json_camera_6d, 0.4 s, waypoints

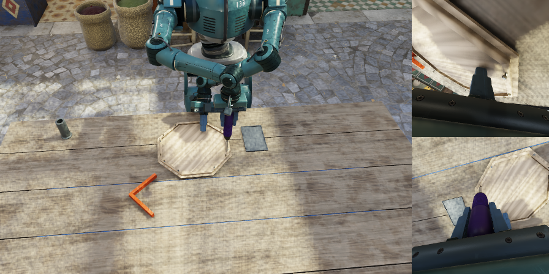R 83 -55 1178, 0 67 74, -100 6 -6, 34. L -12 -37 1425, -4 99 13, 90 -2 44, 0. Base. Camera 1064, 0 -67 -75
{"right": {"position": [0.083, -0.055, 1.178], "rotation": [0.081, 0.739, -0.668, -0.997, 0.059, -0.056], "gripper": 0.034}, "left": {"position": [-0.012, -0.037, 1.425], "rotation": [-0.437, -0.131, 0.890, 0.899, -0.023, 0.438], "gripper": 0.000}, "base": [0.000, 0.000, 0.000]}

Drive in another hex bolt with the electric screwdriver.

{"right": {"position": [0.083, -0.054, 1.177], "rotation": [0.080, 0.743, -0.665, -0.997, 0.055, -0.058], "gripper": 0.000}, "left": {"position": [-0.011, -0.032, 1.430], "rotation": [-0.439, -0.144, 0.887, 0.898, -0.028, 0.440], "gripper": 0.000}, "base": [0.000, 0.000, 0.000]}
